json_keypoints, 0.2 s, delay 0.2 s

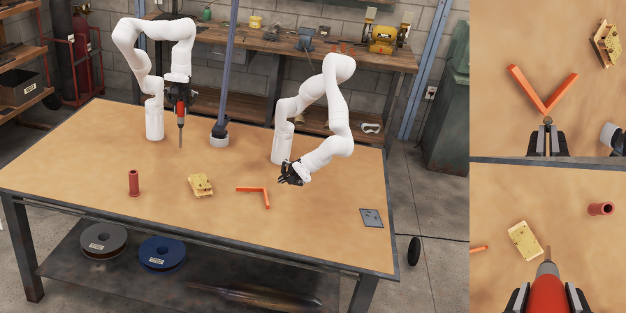R 454 -52 386, -1 0 -100, 6 -100 0, 34. L 431 382 142, -27 -59 -76, -19 -74 64, 3. Camera 1915 461 1125, -84 -16 -52, -23 97 8
{"right": {"points": [454.7, -52.0, 506.3, 452.2, -24.9, 386.3, 455.3, -79.1, 386.3]}, "left": {"points": [463.2, 453.1, 233.8, 429.0, 373.7, 149.7, 433.3, 390.8, 135.0]}}

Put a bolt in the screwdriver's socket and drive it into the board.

{"right": {"points": [427.7, -7.4, 508.6, 424.0, 2.0, 388.5, 430.7, -17.3, 388.6]}, "left": {"points": [474.8, 366.0, 230.9, 429.8, 275.7, 164.9, 442.4, 284.1, 148.6]}}
